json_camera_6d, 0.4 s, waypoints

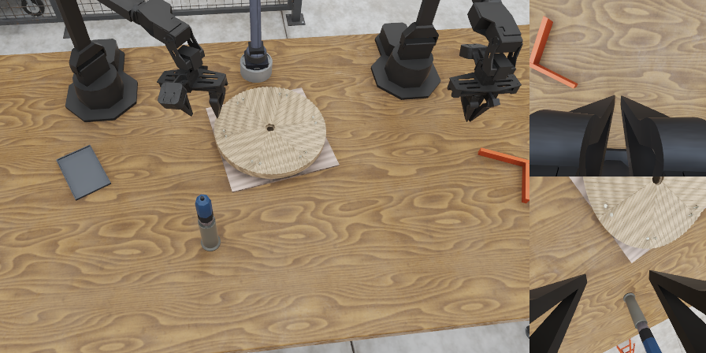R -143 -147 1020, 14 66 74, 95 11 -29, 66. L 488 -145 1046, -1 62 78, -99 8 -7, 6. Camera 1744, 2 -55 -84
{"right": {"position": [-0.143, -0.147, 1.020], "rotation": [0.275, -0.741, 0.613, 0.951, 0.114, -0.288], "gripper": 0.066}, "left": {"position": [0.488, -0.145, 1.046], "rotation": [0.103, 0.778, -0.619, -0.995, 0.077, -0.069], "gripper": 0.006}}

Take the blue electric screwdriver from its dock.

{"right": {"position": [-0.156, -0.115, 0.962], "rotation": [0.669, -0.734, 0.121, 0.655, 0.504, -0.563], "gripper": 0.065}, "left": {"position": [0.488, -0.145, 1.046], "rotation": [0.104, 0.779, -0.618, -0.995, 0.078, -0.070], "gripper": 0.006}}
